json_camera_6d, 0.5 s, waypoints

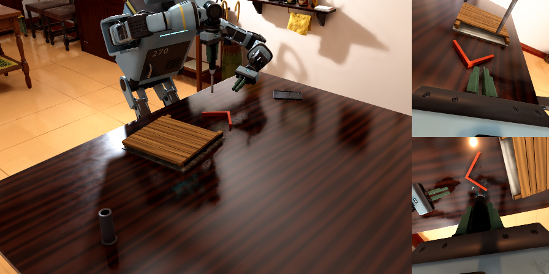R 28 -351 1864, 0 87 49, -67 37 -64, 30. L 145 -235 2039, -60 72 -35, -78 -41 48, 8. Base. Camera 920, 0 -87 -50
{"right": {"position": [0.028, -0.351, 1.864], "rotation": [0.738, 0.331, -0.588, -0.675, 0.368, -0.640], "gripper": 0.030}, "left": {"position": [0.145, -0.235, 2.039], "rotation": [-0.205, -0.558, -0.804, -0.776, -0.407, 0.481], "gripper": 0.008}, "base": [0.000, 0.000, 0.000]}

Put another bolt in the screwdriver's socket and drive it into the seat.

{"right": {"position": [-0.078, -0.312, 1.797], "rotation": [0.738, 0.332, -0.587, -0.675, 0.368, -0.640], "gripper": 0.000}, "left": {"position": [0.267, -0.263, 2.130], "rotation": [-0.271, 0.017, -0.962, -0.905, -0.345, 0.249], "gripper": 0.009}, "base": [0.000, 0.000, 0.000]}
